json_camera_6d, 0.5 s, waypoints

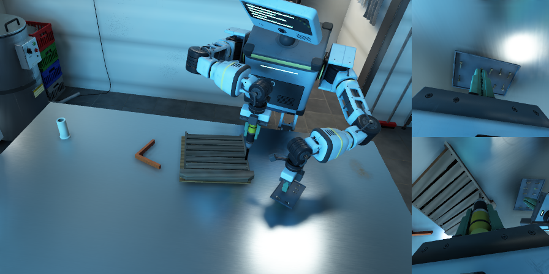R 185 -11 1239, -7 78 62, 93 28 -24, 32. L 323 207 1234, -8 78 62, 58 -47 66, 2. Base. Camera 937, 7 -78 -63
{"right": {"position": [0.185, -0.011, 1.239], "rotation": [0.358, -0.563, 0.745, 0.931, 0.279, -0.236], "gripper": 0.032}, "left": {"position": [0.323, 0.207, 1.234], "rotation": [-0.810, -0.416, 0.413, 0.581, -0.472, 0.663], "gripper": 0.002}, "base": [0.000, 0.000, 0.000]}

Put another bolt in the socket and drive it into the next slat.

{"right": {"position": [0.185, -0.007, 1.242], "rotation": [0.357, -0.565, 0.744, 0.931, 0.277, -0.237], "gripper": 0.015}, "left": {"position": [0.286, 0.127, 1.263], "rotation": [-0.626, -0.779, -0.029, 0.564, -0.479, 0.673], "gripper": 0.003}, "base": [0.000, 0.000, 0.000]}
